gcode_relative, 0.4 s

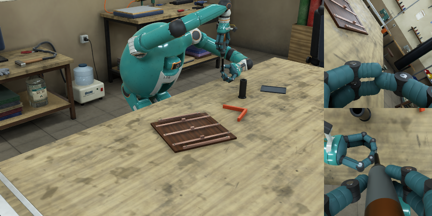R 467 76 285, 0 5 -100, 8 -100 -5, 20, tips 0 -19 145, 12 17 147, -12 20 147. L 465 86 122, -4 -100 -8, -63 -4 78, 0, tips 0 5 129, 12 -4 130, -12 -4 131. Base. Camera 1660 -1545 813, -66 63 -41, 69 72 -1

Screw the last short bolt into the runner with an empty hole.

T1 G91 G1 X0.0 Y0.0 Z0.0 A0.0 B0.0 C0.0 S4.8
T2 G91 G1 X-6.4 Y-0.3 Z6.8
